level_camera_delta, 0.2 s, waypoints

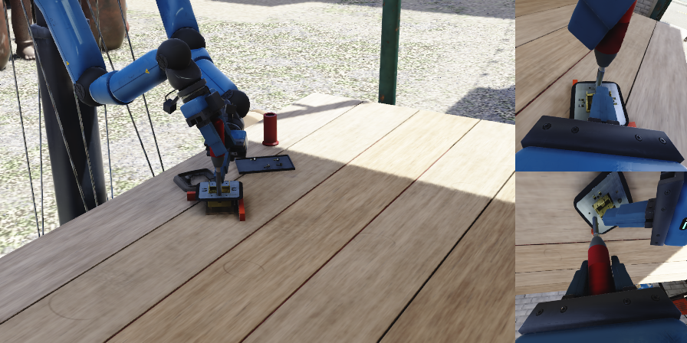R -86 572 1486, 46 87 -18, 38 0 92, 38. L -102 662 1529, -15 49 -86, -98 0 18, 0. Base. Camera 740, -1 39 92, 100 2 0

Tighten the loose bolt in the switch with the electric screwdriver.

R501495499500498501490 L500506500501500500500 B500500500
